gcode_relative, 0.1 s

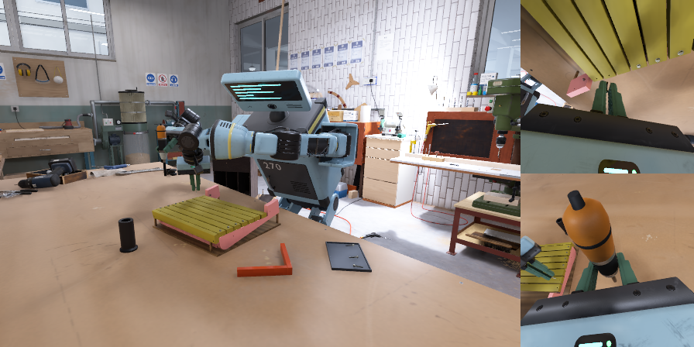R 514 -328 987, 81 10 -57, 12 -99 0, 35. L 542 -101 870, -28 -28 -92, 73 -69 -1, 6. Base. Camera 1240 719 1153, -78 -59 -22, -60 80 0

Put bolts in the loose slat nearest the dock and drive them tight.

T1 G91 G1 X0.0 Y0.0 Z0.0 A0.0 B0.0 C0.0 S0.0
T2 G91 G1 X0.3 Y-0.5 Z-2.0 A0.0 B0.0 C0.0 S0.0
